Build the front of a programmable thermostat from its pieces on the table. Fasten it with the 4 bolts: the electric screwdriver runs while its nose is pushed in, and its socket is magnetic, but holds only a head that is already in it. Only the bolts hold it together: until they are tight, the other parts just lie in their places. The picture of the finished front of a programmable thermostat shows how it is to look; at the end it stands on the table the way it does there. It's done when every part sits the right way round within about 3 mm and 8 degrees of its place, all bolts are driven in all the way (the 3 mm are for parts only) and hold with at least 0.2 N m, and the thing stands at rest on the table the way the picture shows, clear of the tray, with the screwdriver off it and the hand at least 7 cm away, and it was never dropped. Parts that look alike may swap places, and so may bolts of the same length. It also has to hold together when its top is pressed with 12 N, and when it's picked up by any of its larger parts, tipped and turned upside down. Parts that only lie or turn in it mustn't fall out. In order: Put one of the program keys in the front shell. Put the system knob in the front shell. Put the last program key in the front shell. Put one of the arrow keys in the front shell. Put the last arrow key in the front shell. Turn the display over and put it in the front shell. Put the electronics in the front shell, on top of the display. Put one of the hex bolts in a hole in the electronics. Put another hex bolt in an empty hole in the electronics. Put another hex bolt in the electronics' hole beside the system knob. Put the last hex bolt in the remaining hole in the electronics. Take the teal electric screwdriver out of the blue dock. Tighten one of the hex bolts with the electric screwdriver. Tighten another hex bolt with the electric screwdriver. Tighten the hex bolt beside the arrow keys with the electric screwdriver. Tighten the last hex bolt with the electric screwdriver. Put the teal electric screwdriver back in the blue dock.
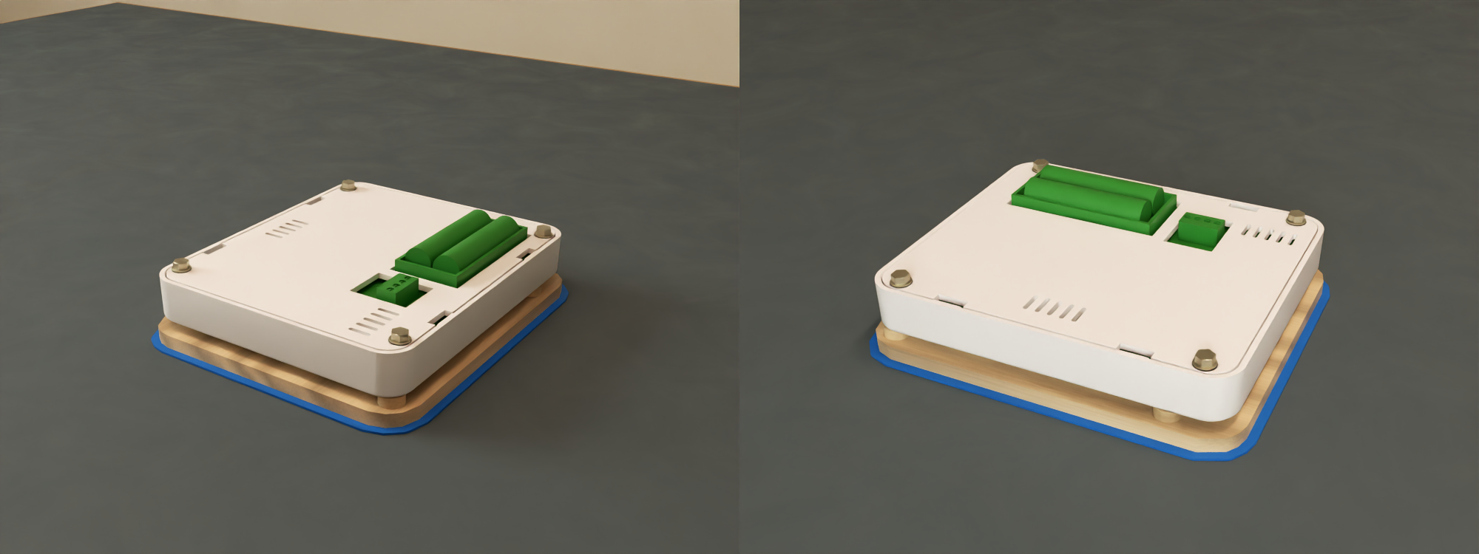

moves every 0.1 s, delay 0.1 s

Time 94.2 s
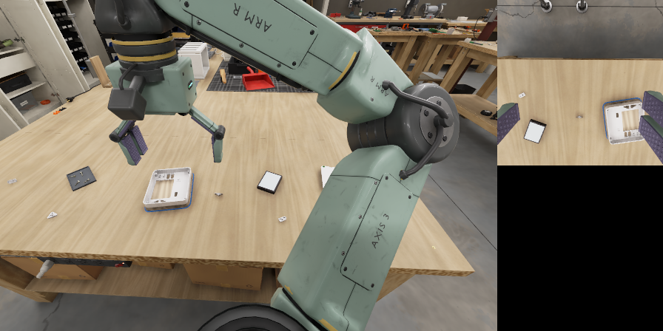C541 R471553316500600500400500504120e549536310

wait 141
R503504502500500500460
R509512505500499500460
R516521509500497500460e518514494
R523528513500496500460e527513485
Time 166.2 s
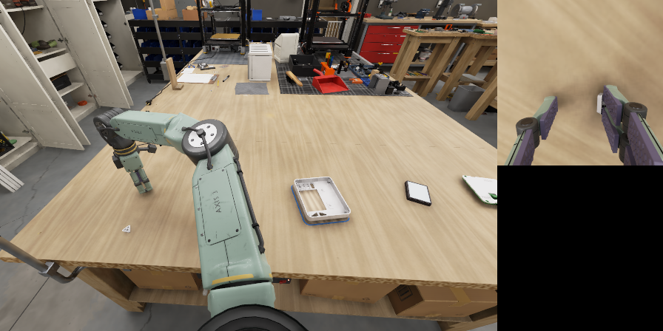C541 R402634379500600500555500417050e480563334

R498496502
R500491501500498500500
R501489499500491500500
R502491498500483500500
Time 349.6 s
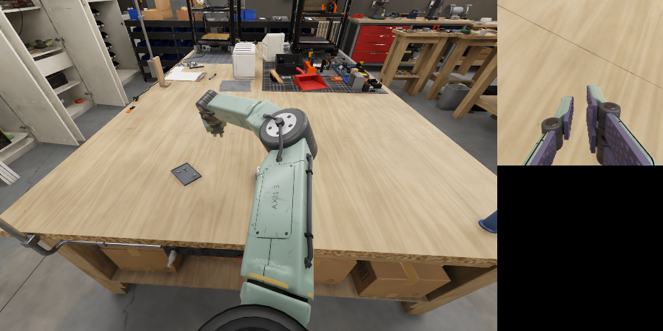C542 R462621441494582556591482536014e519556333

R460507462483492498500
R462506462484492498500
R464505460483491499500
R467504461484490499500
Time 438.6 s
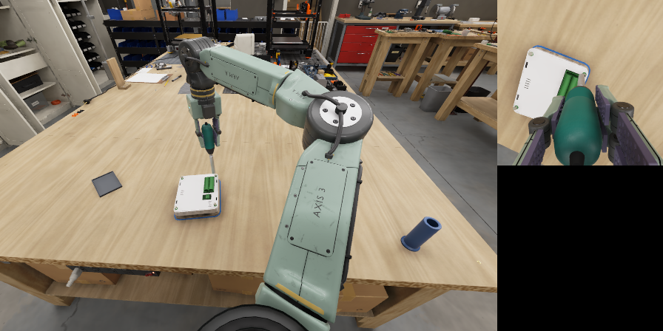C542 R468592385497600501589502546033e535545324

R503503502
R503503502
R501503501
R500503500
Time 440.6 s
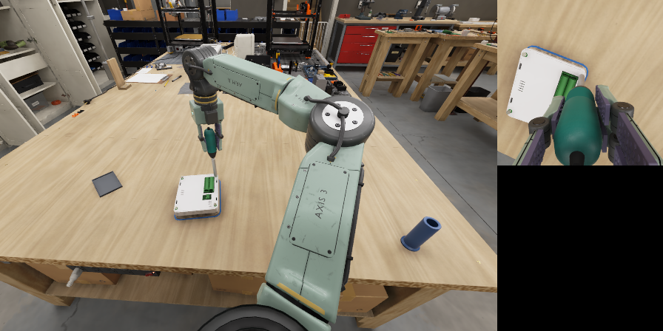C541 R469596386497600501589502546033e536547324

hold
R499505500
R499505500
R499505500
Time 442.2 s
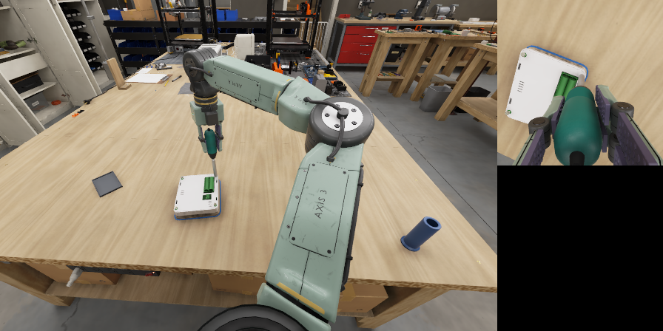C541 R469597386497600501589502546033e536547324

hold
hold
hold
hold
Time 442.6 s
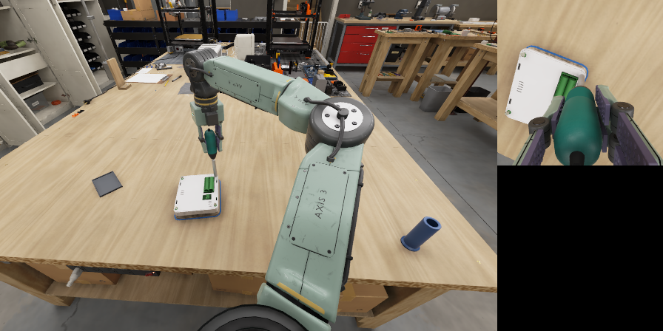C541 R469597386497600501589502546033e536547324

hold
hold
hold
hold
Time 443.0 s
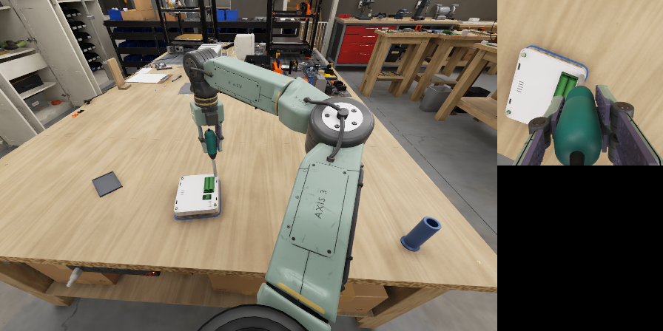C541 R469597386497600501589502546033e536547324

hold
hold
hold
hold
hold
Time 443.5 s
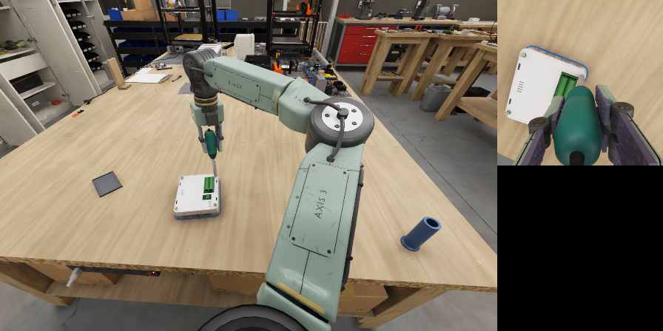C541 R469597386497600501589502546033e536547324

hold
hold
hold
hold
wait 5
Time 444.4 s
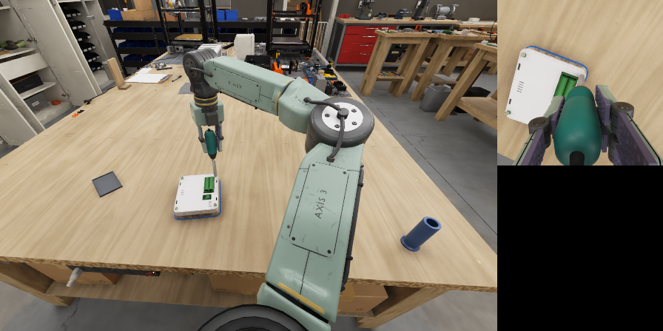C541 R469597386497600501589502546033e536547324

hold
hold
hold
hold
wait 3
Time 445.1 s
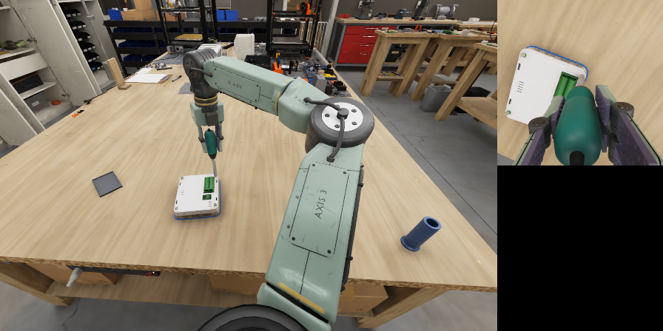C541 R469597386497600501589502546033e536547324

hold
hold
hold
hold
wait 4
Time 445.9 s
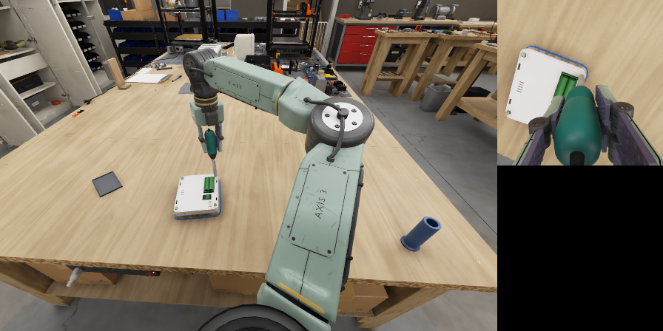C541 R469597386497600501589502546033e536547324

hold
hold
hold
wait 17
R500501500
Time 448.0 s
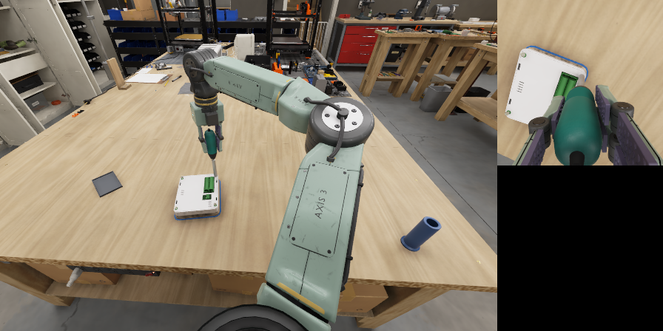C541 R469597386497600501589502546033e536547324

R500496500
R499489500
R498481500
R489478498
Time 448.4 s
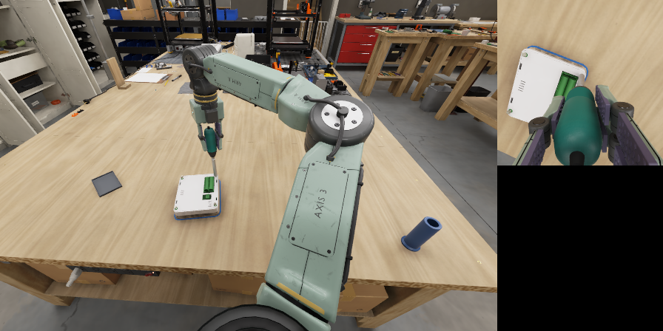C542 R469594386497600500589502546033e536546324

R477484497
R462493496
R452497496
R451499495
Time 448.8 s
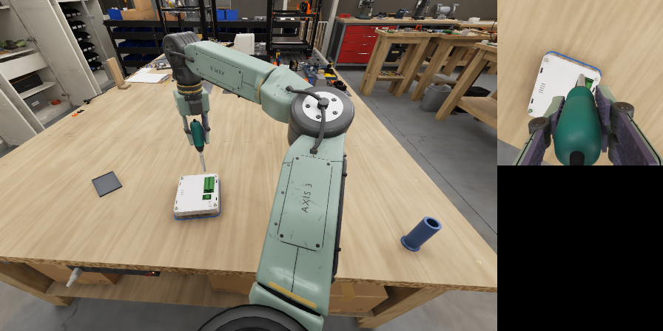C542 R457589384497600500589502546033e528543326

R452499494
R465504495
R479510497
R492509499
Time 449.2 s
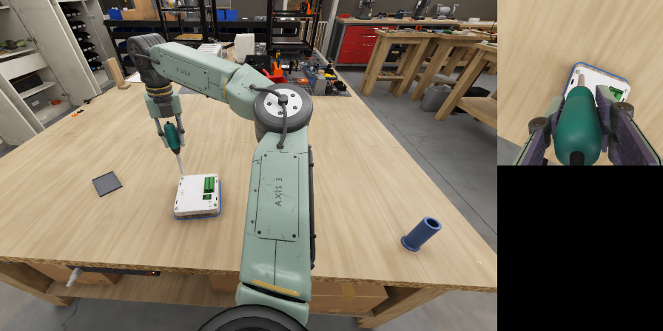C541 R440590382498600500589502546033e514544330

hold
R500499500
R500499500
hold
hold
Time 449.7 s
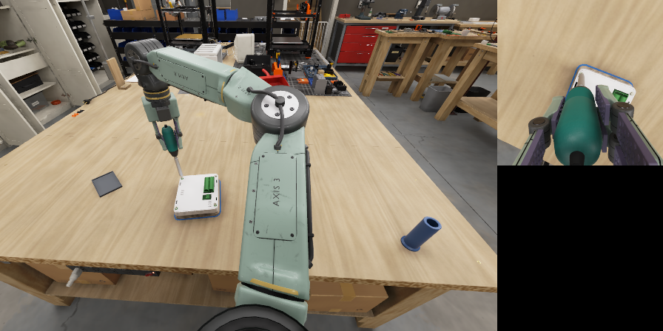C542 R438592382497600500589502546033e513545330

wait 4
R500500500
R499502500
R499503501
R500503501
R500503501
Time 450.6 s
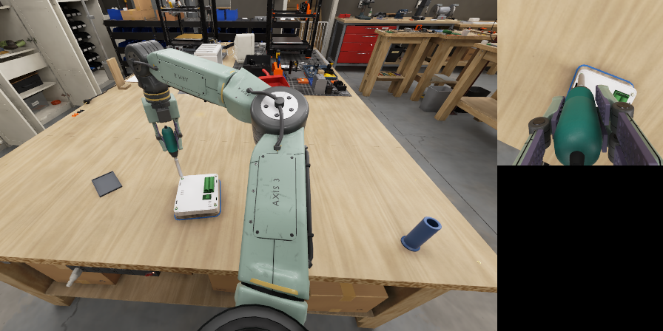C542 R438593382497600500589502546033e513545330

R500502499
R500502498
R501501500
R502501501
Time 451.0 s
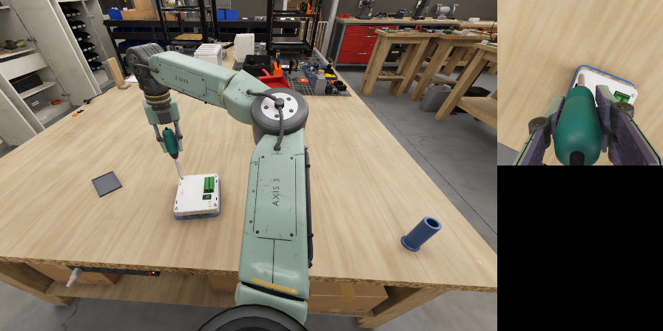C542 R438594382497600500589502546033e513546331

R501501500
R500502499
R499503500
R500504500
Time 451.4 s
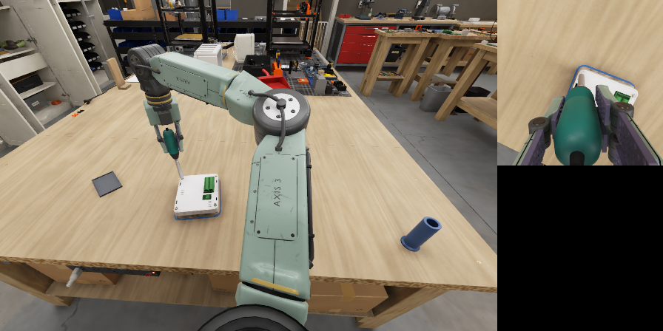C541 R438595382497600501589503546033e513546331

R500505500
R500505500
hold
hold
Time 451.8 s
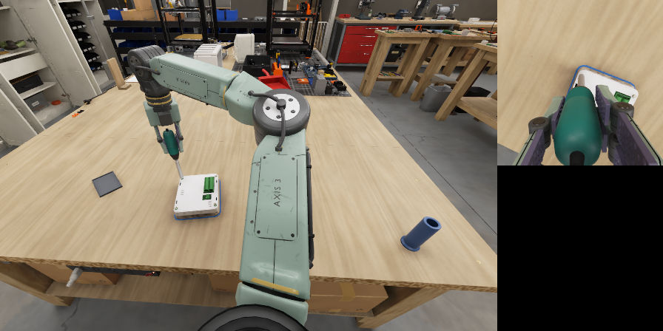C541 R438595382497600501589502546033e513546331

R500504500
hold
R500504500
hold
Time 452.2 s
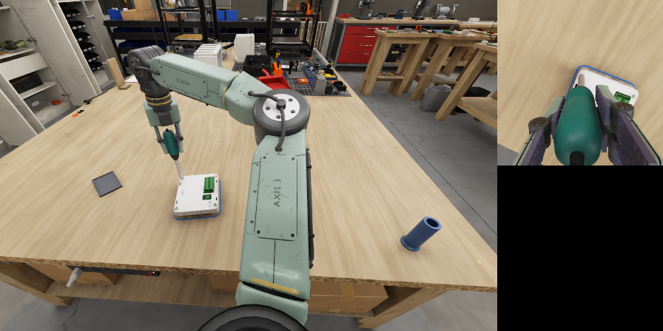C541 R438595382497600501589502546033e514546331

R500505500
hold
hold
hold
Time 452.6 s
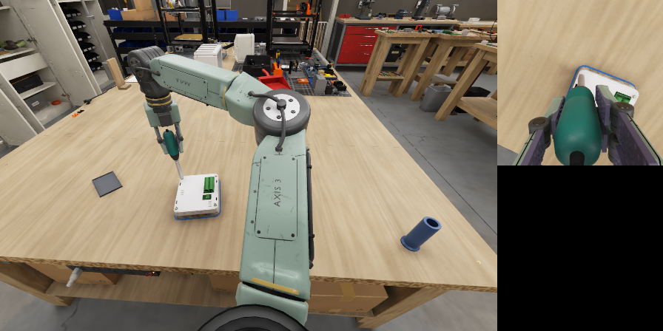C541 R438596382497600501589502546033e514546331

R500505500
hold
hold
hold
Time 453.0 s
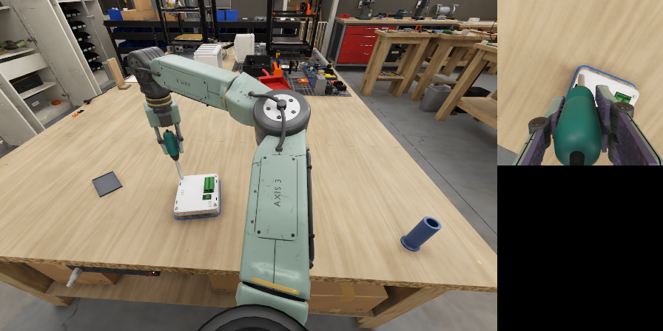C541 R438596382497600501589502546033e514547331

R500505500
hold
hold
hold
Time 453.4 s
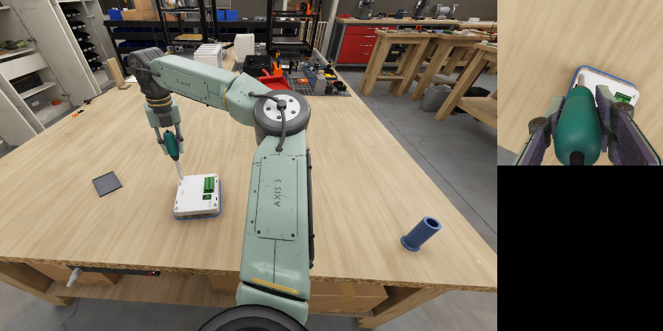C541 R438596382497600501589502546033e514547331

R500505500
hold
R500505500
hold
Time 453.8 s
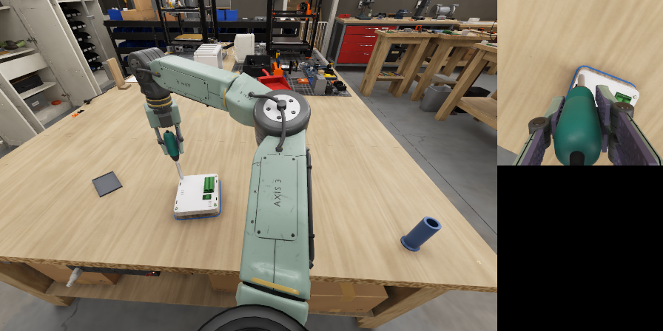C541 R438596382497600501589502546033e514547331

R500505500
hold
hold
hold
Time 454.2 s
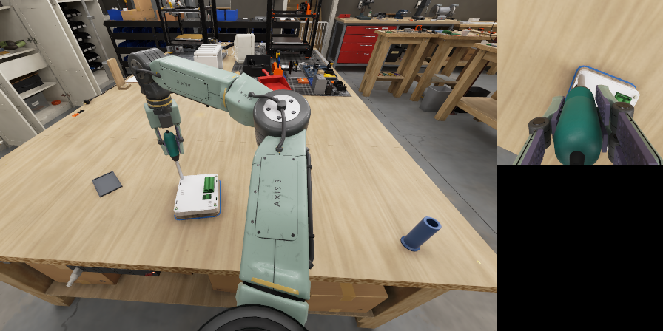C541 R438597382497600501589502546033e514547331

hold
hold
hold
hold
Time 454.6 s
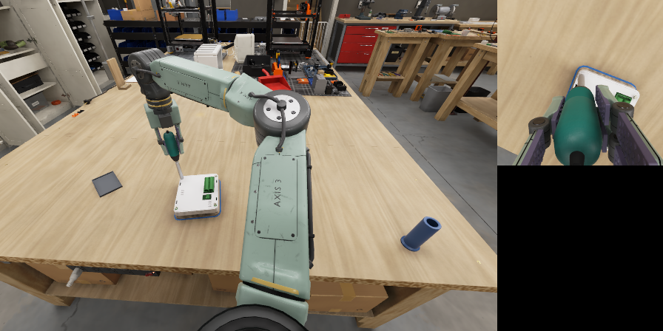C541 R438597382497600501589502546033e514547331

hold
hold
hold
hold
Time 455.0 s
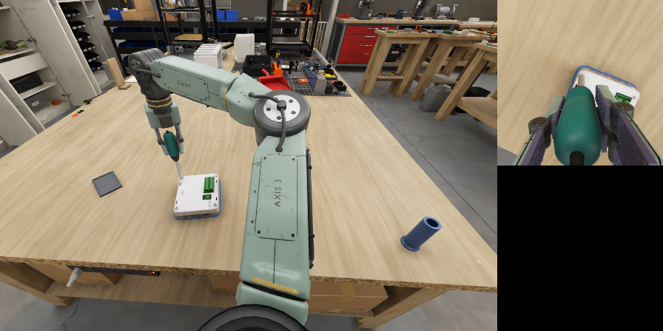C541 R438597382497600501589502546033e514547331

R500501500
R500496500
R499490500
R499483499
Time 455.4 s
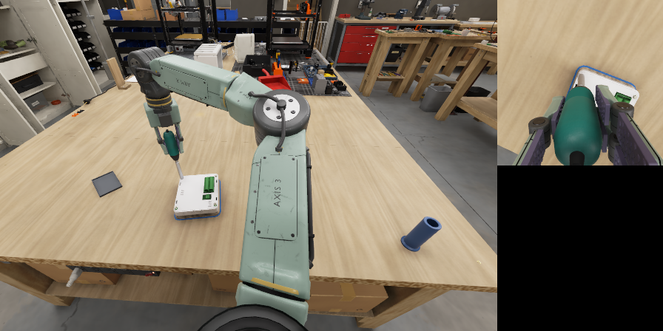C542 R438596382497600501589502546033e514547331

R500480491
R502484482
R504490471e518495494
R505495460e524504497
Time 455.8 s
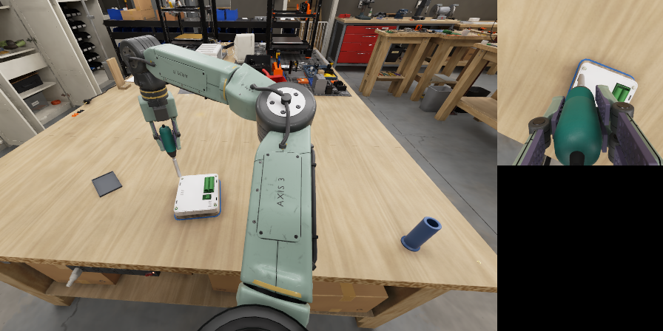C542 R438589377497600501589502546033e515543329

R505499454
R505500455
R504501457
R505500462e516502496
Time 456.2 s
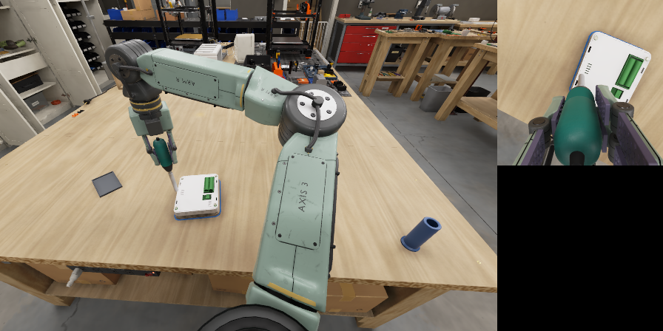C542 R441589358497600501589502546033e525543327

R504503474e511514503
R502509485
R500509494
R500504498
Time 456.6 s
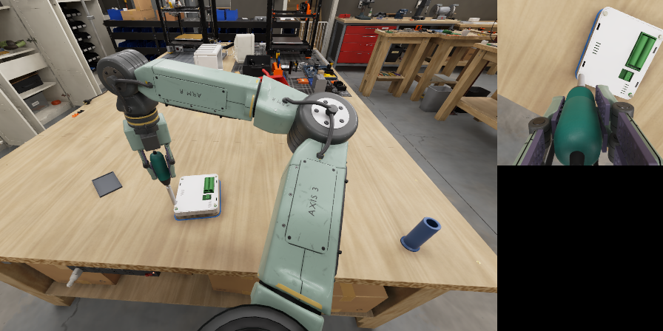C542 R442591349497600501589502546033e530546326

hold
hold
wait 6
R500500499
R500502499
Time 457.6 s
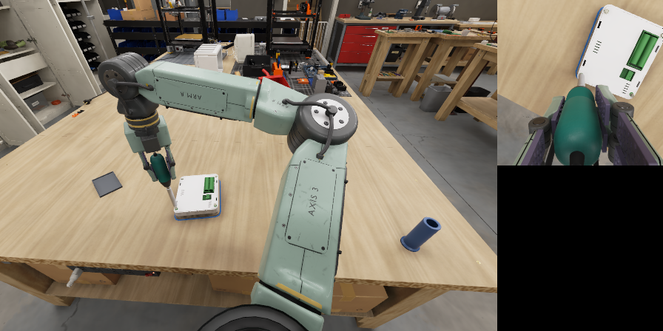C542 R442592349497600500589502546033e530547327

R499504499
R499504500
R500503500
R500502499
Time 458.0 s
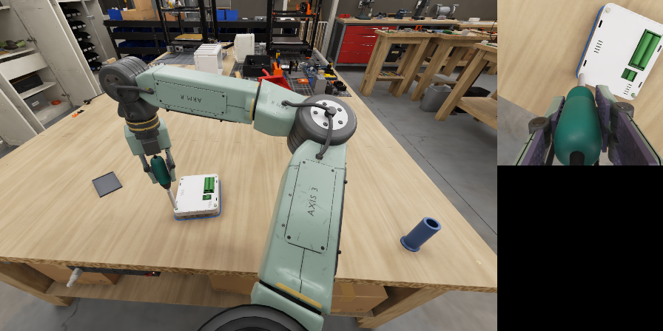C542 R442594348497600500589502546033e530547327

R500501499
R501502500
R501504501
hold
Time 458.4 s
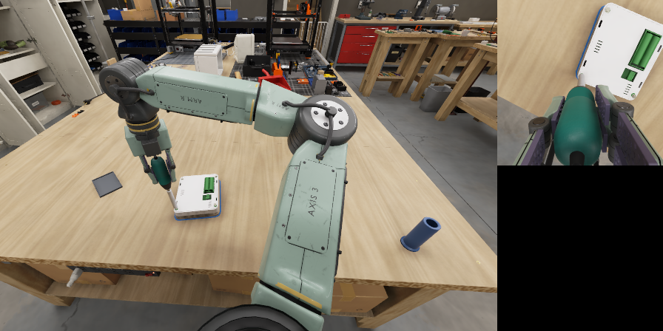C541 R442594348497600501589502546033e530547327

R500505500
R500505500
R500504500
R500505500
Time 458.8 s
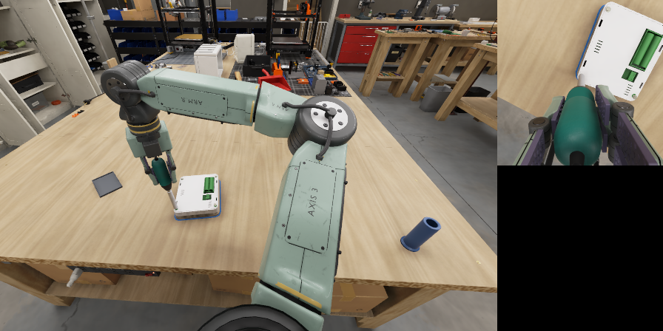C541 R442595348497600501589502546033e530548327

R500505500
R500505500
hold
hold
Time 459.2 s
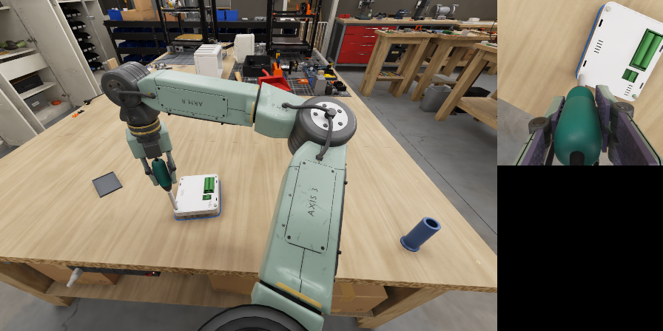C541 R442596348497600501589502546033e530548327

hold
R500504500
R500505500
hold
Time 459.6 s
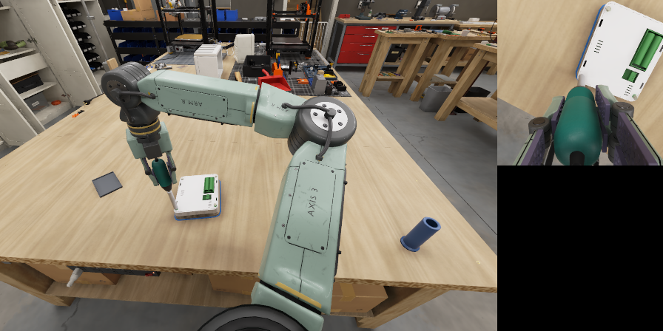C541 R442596348497600501589502546033e530548327

R500505500
hold
R500505500
hold
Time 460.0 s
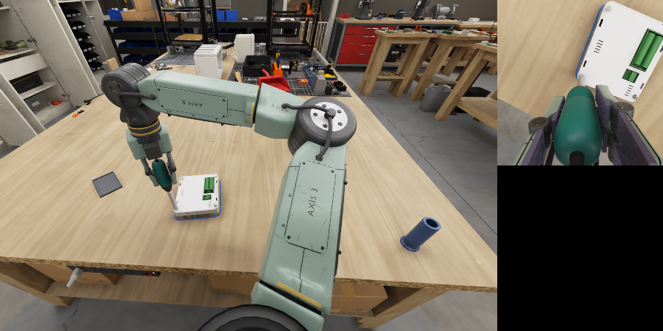C541 R442596348497600501589502546033e530548327

R500505500
hold
R500505500
hold
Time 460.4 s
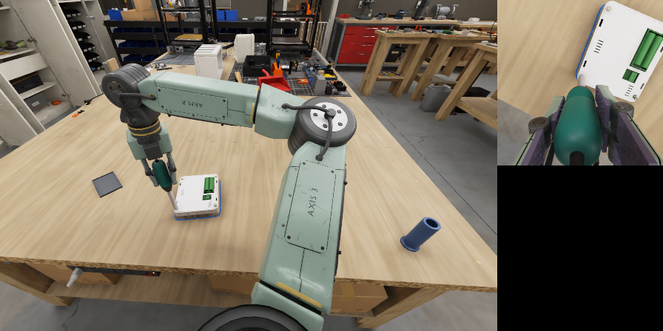C541 R442597348497600501589502546033e530548327

hold
hold
R500505500
hold
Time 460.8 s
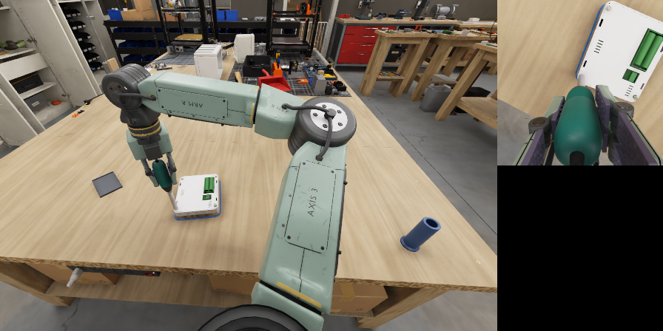C541 R442597348497600501589502546033e530548327

R500505500
hold
hold
R499505500
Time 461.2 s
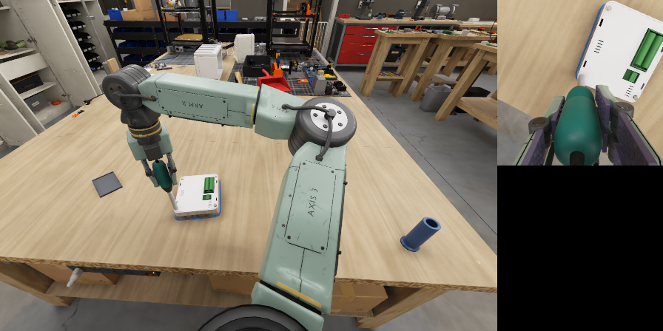C541 R442597348497600501589502546033e530549327

hold
R500505500
hold
hold
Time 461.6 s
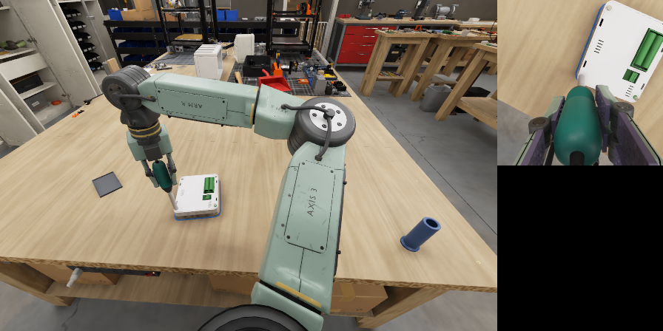C541 R442597348498600501589502546033e530549328

hold
hold
hold
hold
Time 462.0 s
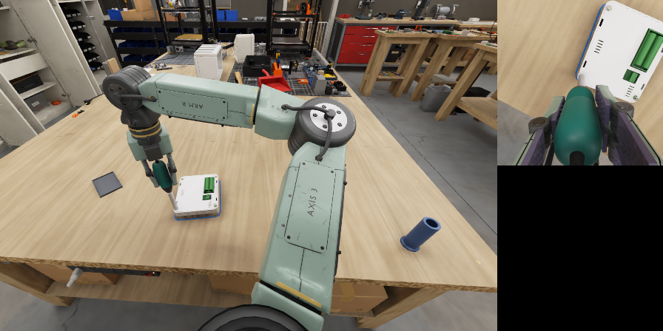C541 R442597348497600501589502546033e530549328

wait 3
R499502500
R499496500
R500490500e499500500
R500484500
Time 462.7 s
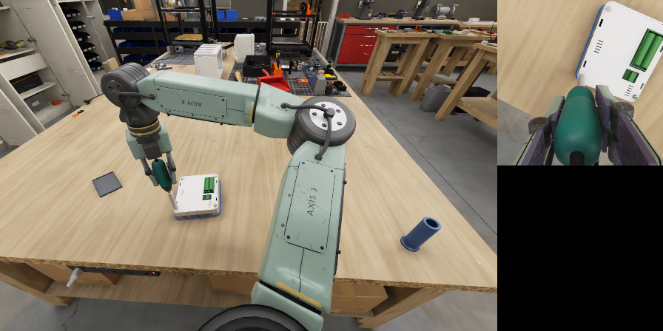C542 R442596348498600501589502546033e530548327

R508479501
R522483503
R537491505
R546496505
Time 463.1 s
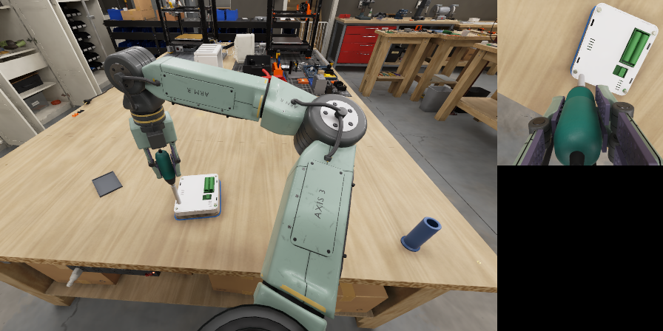C542 R448589349497600501589502546033e533547325

R551499505
R550500505
R542503504
R525508502
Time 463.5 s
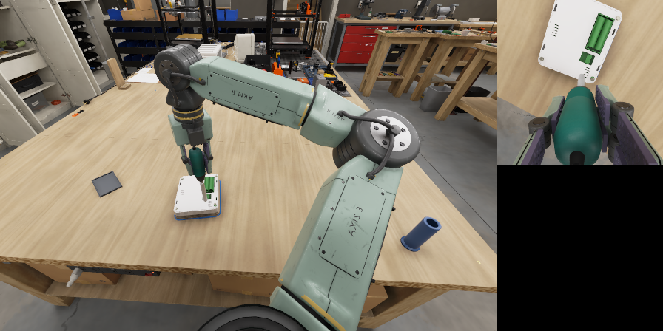C542 R466589351497600501589503546033e549549317

R511510501
hold
hold
hold
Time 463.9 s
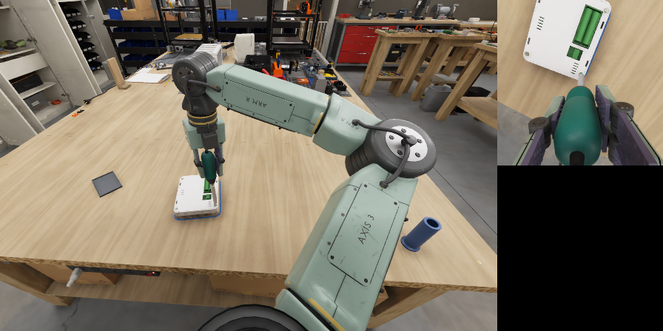C542 R473592352497600500589502546033e555552314

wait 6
R500500500
R499501500
R499503499
R499503500
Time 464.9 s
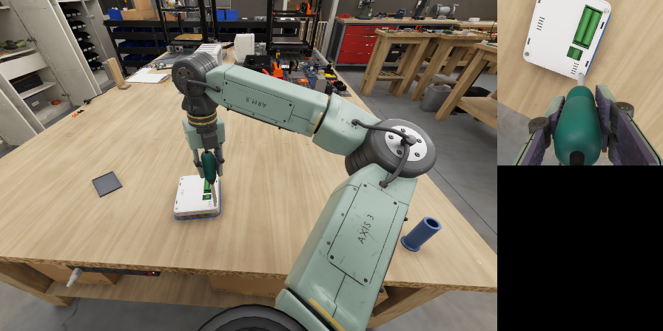C542 R473593352497600501589502546033e555552315

R500503500
R499503499
R500503498
R500503499
